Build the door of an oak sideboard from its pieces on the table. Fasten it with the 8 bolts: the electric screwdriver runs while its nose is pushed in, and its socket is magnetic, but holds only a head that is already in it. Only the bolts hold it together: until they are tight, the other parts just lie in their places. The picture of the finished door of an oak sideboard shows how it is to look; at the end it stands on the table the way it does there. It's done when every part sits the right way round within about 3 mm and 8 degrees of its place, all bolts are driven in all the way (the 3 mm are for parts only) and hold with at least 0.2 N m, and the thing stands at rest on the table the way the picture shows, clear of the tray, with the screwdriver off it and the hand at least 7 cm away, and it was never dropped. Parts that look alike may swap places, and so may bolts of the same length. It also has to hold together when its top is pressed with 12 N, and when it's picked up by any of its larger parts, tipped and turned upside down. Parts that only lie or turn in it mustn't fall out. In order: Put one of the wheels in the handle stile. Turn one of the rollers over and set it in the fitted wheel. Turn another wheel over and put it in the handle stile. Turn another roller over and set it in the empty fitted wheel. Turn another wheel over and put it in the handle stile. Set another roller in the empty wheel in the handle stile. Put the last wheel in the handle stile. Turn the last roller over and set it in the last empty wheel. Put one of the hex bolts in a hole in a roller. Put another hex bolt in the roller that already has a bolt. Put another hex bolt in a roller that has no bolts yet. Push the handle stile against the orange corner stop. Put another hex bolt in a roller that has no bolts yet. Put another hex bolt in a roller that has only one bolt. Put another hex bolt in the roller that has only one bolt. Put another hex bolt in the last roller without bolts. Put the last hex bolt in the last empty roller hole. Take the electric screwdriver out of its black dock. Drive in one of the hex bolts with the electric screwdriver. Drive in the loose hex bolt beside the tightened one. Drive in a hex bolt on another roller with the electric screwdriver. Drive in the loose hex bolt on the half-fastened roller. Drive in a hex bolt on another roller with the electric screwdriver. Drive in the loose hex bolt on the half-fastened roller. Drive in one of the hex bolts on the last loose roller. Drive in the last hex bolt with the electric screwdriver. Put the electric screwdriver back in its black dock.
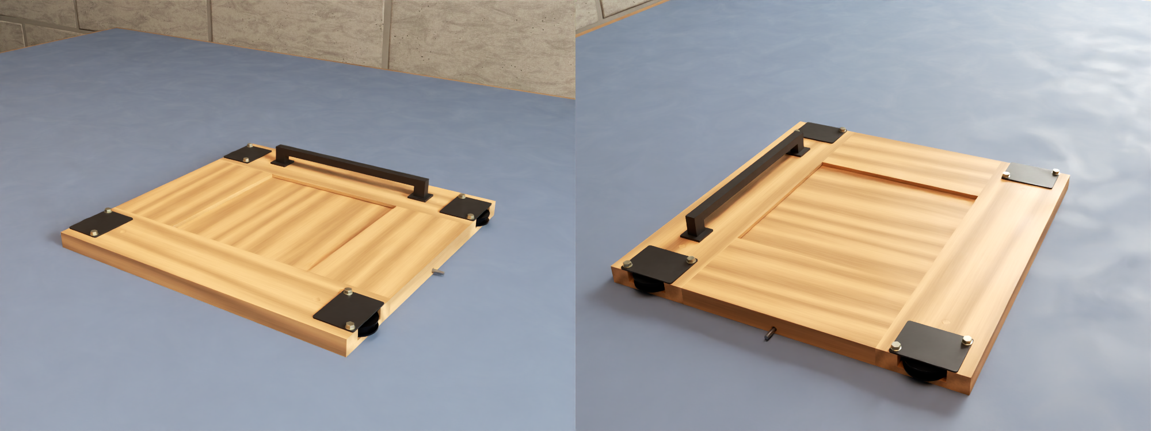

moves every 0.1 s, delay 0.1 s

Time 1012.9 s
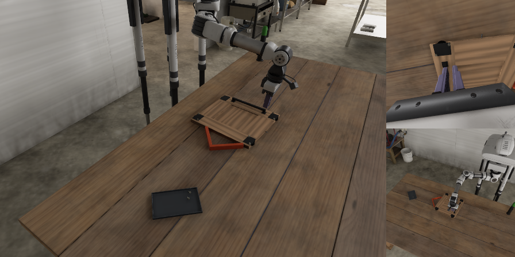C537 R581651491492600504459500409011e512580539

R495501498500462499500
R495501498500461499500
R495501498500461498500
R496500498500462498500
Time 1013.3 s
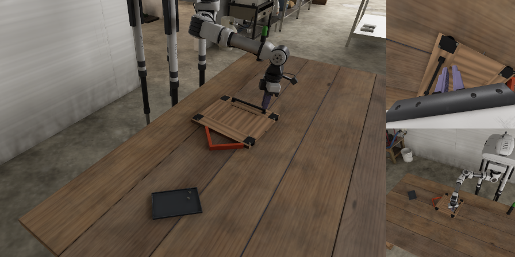C537 R579652490493600499513500401011e508581540

R495501498501462499500
R495501498501461499500
R495502498501461499500
R495502498501462499500
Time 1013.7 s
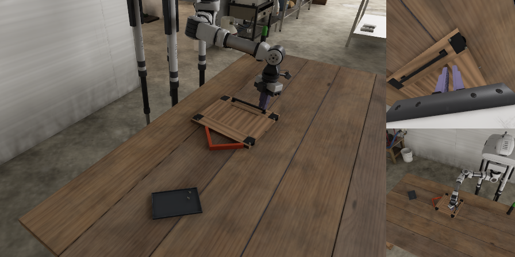C537 R577652489496600497563501422011e504582540

R495502498501462499500
R495502499501461499500
R495503499502461499500
R495503498502462500500
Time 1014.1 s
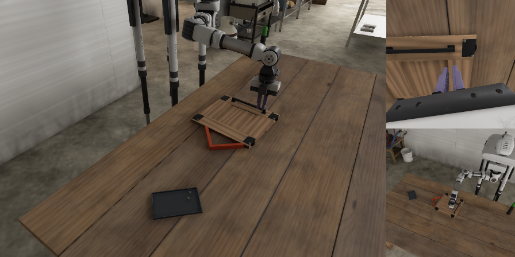C537 R575653489499600497594500466011e501584541

R495503498502462500500
R495503498501463500500
R496503498501466500500
R497502498501471500500
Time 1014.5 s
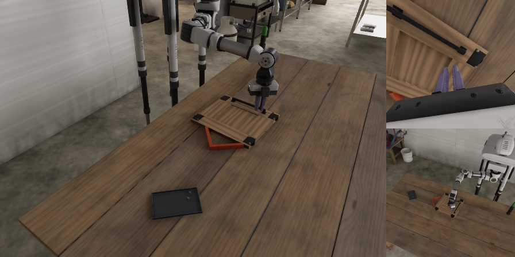C537 R573654488500600499598500518011e500587541

R497502498501477500500
R498502499501484500500
R499501500500490500500
R500500500500495500500
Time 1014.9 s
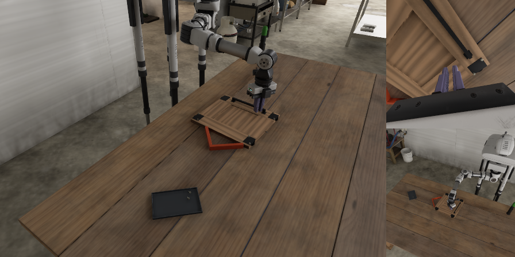C537 R572655487500600500591500542011e499588541

R499500500
hold
hold
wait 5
B500498500
